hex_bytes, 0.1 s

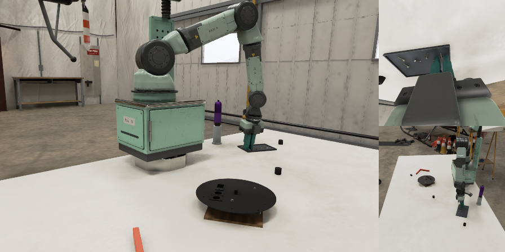R 267 313 1183, -7 98 18, -93 0 -36, 10. Camera 1091, 0 19 98, 100 -2 0

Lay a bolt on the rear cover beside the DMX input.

800800800800800800FF1
